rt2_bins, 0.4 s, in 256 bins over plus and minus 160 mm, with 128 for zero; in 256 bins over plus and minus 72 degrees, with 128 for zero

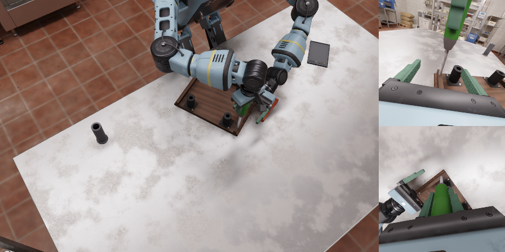R 590 -271 947, -5 0 -100, 2 -100 0, 33. L 583 -227 854, 27 -94 -19, -96 -28 0, 100. Base. Camera 998 -805 1961, -39 28 -88, 57 82 1

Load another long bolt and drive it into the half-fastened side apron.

0 128 128 128 128 128 128 255 128 128 128 128 128 128 23 128 128 128
